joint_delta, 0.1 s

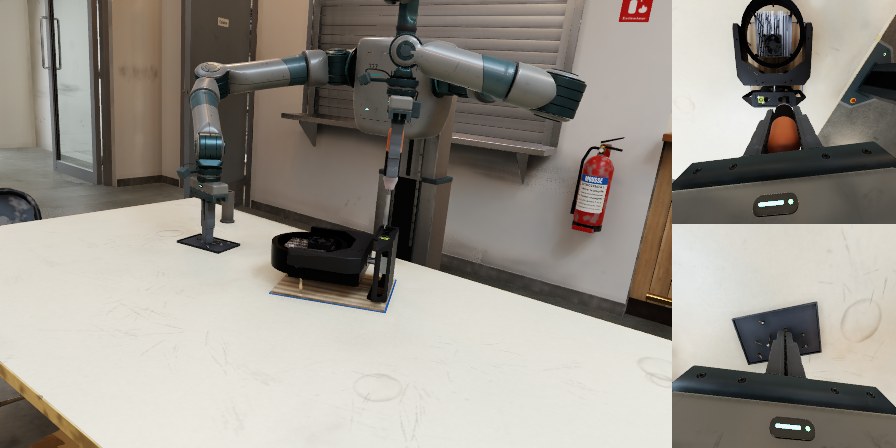R joints 80 34 -112 85 -98 62 66, 635 -225 15, 0 0 -100, -17 -98 0, 2. L joints 81 54 -73 115 -91 101 3, 546 295 286, 0 -1 -100, -84 -54 0, 35. Torso joints 762. Base. Camera 1597 917 475, -78 -57 -26, -60 79 8

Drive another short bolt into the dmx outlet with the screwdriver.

R498500499499500499499499 L500500500501500500501490 B500500500
